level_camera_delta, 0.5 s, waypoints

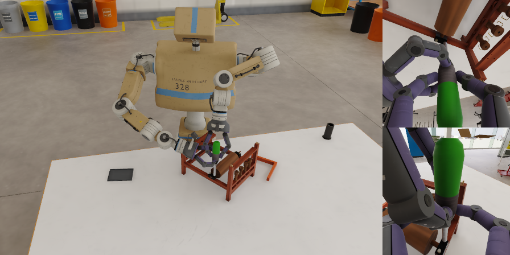R 114 819 967, 94 24 -24, -24 0 -97, 23, tips 0 -20 129, 0 19 129. L 105 797 972, -7 91 -40, 97 -3 -24, 23, tips 0 21 145, 0 -18 145. Base. Camera 1006, 0 56 83, 100 -1 0

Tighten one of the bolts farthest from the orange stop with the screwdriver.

R500504500500500500485t500514493i500481490 L500504500500500500485t500476490i500531484
